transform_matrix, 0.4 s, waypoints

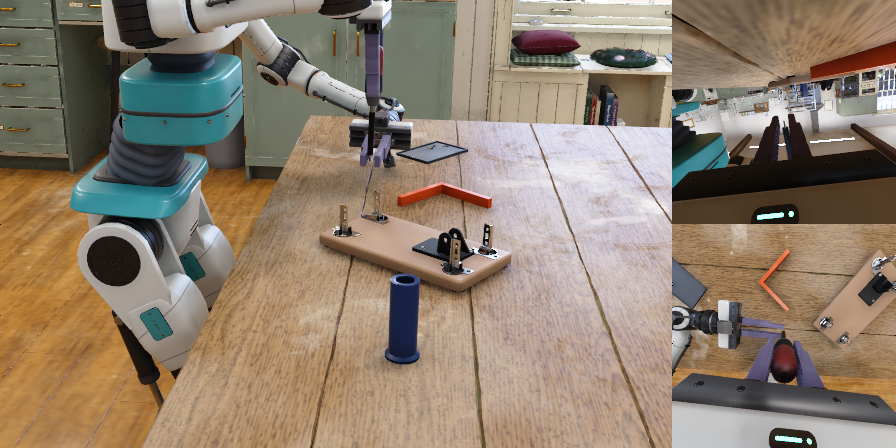R 395 58 233, 3 0 -100, -9 -100 0, 33. L 390 70 87, -9 -99 -8, 100 -9 0, 17. Base. Camera 485 -1640 619, -9 93 -36, 100 10 1
right matrix: 0.996 -0.087 0.031 0.395 -0.087 -0.996 -0.004 0.058 0.032 0.001 -1.000 0.233; gripper: 0.033
left matrix: 0.007 0.996 -0.088 0.390 0.080 -0.089 -0.993 0.070 -0.997 0.000 -0.080 0.087; gripper: 0.017
base: 0.000 0.000 0.000

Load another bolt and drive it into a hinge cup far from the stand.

right matrix: 0.996 -0.087 0.031 0.394 -0.087 -0.996 -0.004 0.053 0.032 0.001 -0.999 0.240; gripper: 0.000
left matrix: 0.002 0.996 -0.089 0.391 0.098 -0.089 -0.991 0.081 -0.995 -0.007 -0.098 0.088
